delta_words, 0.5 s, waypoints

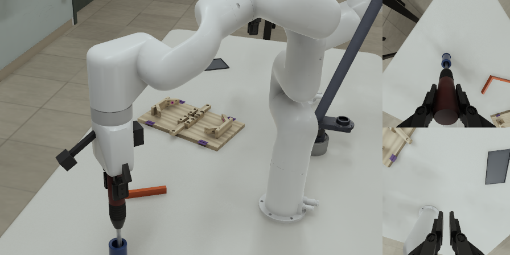R 247 646 1801, 0 100 0, -22 0 98, 11. L -123 626 833, 1 100 0, -50 1 87, 34. Camera 896, 2 51 86, 100 -4 0

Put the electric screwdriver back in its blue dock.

R right 0 L left 2 down 46 near 2 tipleft 1 close 34
